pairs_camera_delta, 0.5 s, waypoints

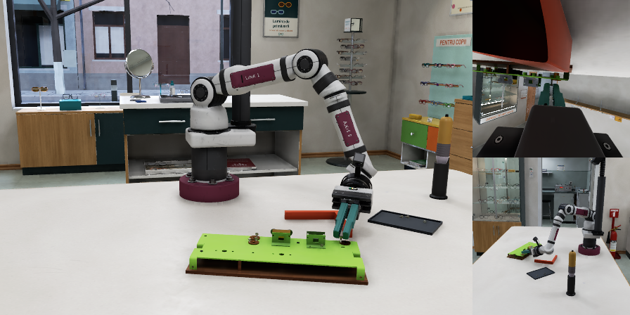R 208 146 954, -37 48 -80, 92 9 -37, 6. Camera 385, 1 -98 -20

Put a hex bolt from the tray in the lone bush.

position x=+1 y=+3 z=+1 rotation rx=+0.3 ry=+0.0 rz=+0.0 grip=-6
